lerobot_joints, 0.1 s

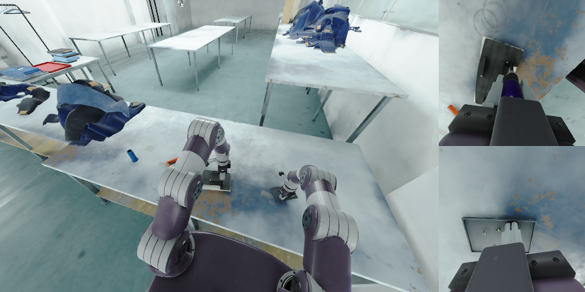R joints 4 71 19 59 0 31 134, 537 -223 15, 0 0 -100, -67 74 0, 2. L joints -4 48 10 93 1 28 -66, 492 160 155, 0 -1 -100, -94 -35 0, 37. Torso joints 776. Base. Camera 20 24 894, 67 22 -71, 31 -95 0
{"right_j1.pos": 4.0, "right_j2.pos": 71.1, "right_j3.pos": 19.2, "right_j4.pos": 59.1, "right_j5.pos": -0.2, "right_j6.pos": 30.7, "right_j7.pos": 134.2, "right_grip.pos": 2, "left_j1.pos": -3.6, "left_j2.pos": 47.8, "left_j3.pos": 10.3, "left_j4.pos": 93.3, "left_j5.pos": 0.8, "left_j6.pos": 28.3, "left_j7.pos": -66.2, "left_grip.pos": 39, "t1.pos": 775.8, "forward.pos": 0.0, "left.pos": 0.0, "turn_left.pos": 0.0}

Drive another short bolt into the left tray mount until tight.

{"right_j1.pos": 4.0, "right_j2.pos": 71.1, "right_j3.pos": 19.1, "right_j4.pos": 59.1, "right_j5.pos": -0.2, "right_j6.pos": 30.7, "right_j7.pos": 134.2, "right_grip.pos": 0, "left_j1.pos": -3.6, "left_j2.pos": 48.2, "left_j3.pos": 10.4, "left_j4.pos": 93.2, "left_j5.pos": 0.6, "left_j6.pos": 28.0, "left_j7.pos": -66.1, "left_grip.pos": 0, "t1.pos": 775.6, "forward.pos": 0.0, "left.pos": -0.1, "turn_left.pos": 0.0}
